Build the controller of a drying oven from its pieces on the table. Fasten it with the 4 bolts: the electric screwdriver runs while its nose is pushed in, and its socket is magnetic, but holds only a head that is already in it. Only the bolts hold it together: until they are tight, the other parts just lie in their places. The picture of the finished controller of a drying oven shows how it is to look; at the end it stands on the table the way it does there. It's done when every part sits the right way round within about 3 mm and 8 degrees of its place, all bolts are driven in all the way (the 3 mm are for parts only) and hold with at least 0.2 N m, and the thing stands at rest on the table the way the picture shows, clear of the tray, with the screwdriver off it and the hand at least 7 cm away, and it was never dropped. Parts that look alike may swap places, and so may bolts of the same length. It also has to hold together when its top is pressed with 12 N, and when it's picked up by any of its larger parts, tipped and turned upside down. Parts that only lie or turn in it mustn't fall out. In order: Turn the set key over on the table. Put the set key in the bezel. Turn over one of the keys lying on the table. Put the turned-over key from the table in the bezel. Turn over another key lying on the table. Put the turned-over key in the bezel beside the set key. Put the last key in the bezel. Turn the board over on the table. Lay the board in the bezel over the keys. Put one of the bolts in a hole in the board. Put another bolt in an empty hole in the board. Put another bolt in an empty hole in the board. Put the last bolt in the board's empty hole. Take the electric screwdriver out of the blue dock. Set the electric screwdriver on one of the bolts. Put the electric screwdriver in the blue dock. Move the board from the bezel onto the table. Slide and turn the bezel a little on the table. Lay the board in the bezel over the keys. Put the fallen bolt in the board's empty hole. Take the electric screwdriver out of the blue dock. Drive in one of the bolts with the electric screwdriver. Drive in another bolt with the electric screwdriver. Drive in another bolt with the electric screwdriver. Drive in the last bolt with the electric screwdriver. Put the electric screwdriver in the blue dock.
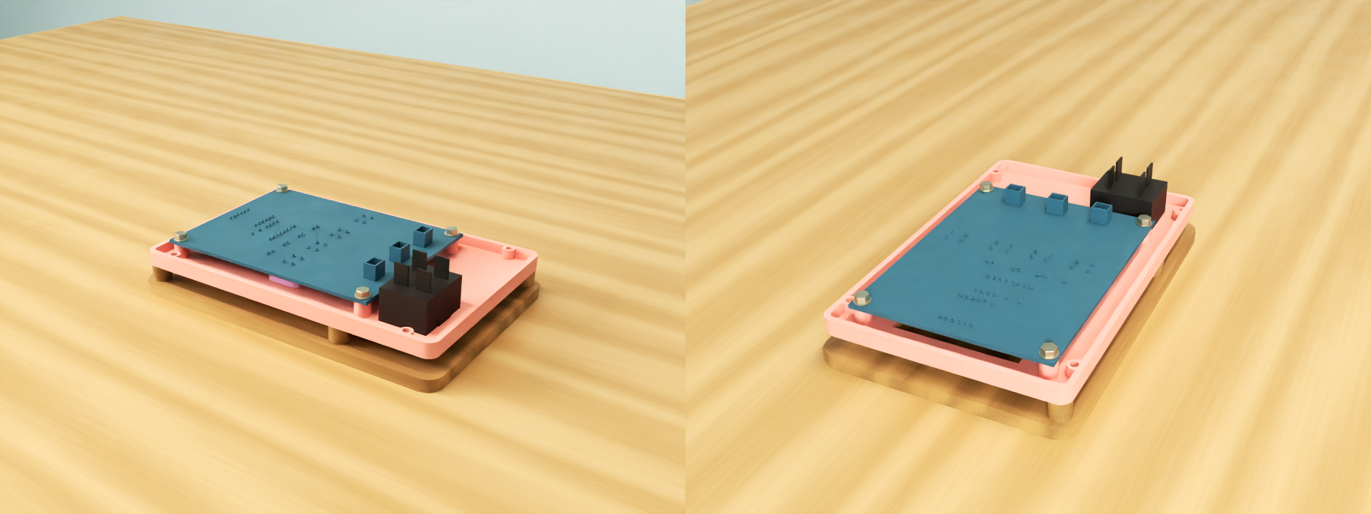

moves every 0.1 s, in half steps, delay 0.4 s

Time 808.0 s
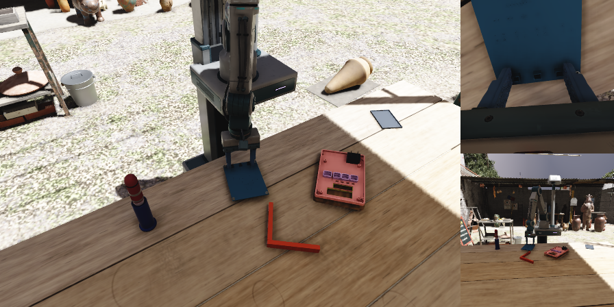C544 R508668410501600495401500485064e511526444

hold
R502502501
hold
R502502501500498500500
hold
hold
R500500500
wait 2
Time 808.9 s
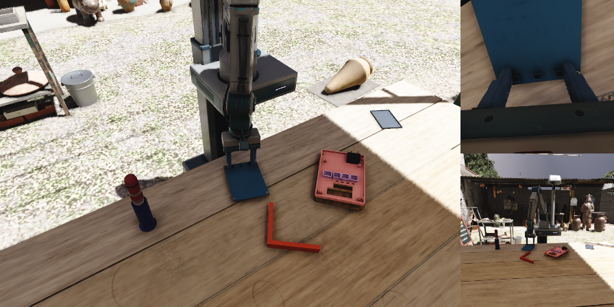C544 R508668410501600495401500484064e511526444

hold
hold
R500500500500500500514
R500500500500500500505
hold
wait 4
